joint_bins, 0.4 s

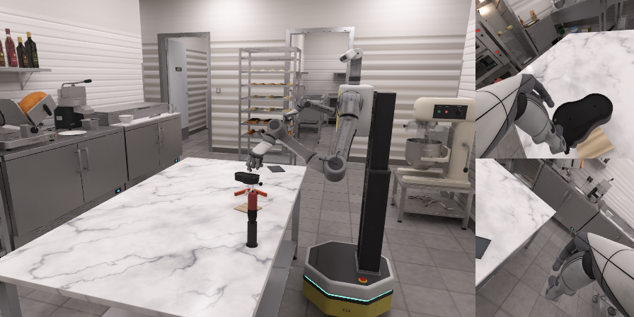R joints -10 65 17 123 61 -73 17, 486 -542 1029, 0 0 -100, 100 6 0, 3, tips 17 37 122, 19 65 123, 7 47 80, -11 43 72. L joints 4 43 0 123 11 -105 82, 507 526 974, 16 -6 -99, -38 -92 -1, 23, tips 15 -23 123, 17 -78 124, 7 -47 80, -11 -44 72. Torso joints 794. Base. Camera 142 2038 1424, 27 -93 -24, -96 -28 0

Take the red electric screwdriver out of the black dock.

128 128 128 129 127 128 129 8 128 128 128 128 128 128 128 128 128 128 128 128 128 128 129 127 128 129 128 57 128 128 128 128 128 128 128 128 128 128 128 128 128 128 132 128
